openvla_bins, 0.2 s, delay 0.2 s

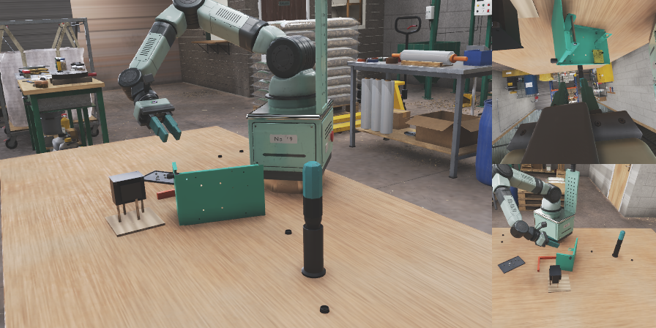R -197 -77 1218, 55 67 -50, 78 -19 60, 28. Camera 479, -5 -96 -29

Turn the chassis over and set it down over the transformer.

129 128 116 128 99 126 76
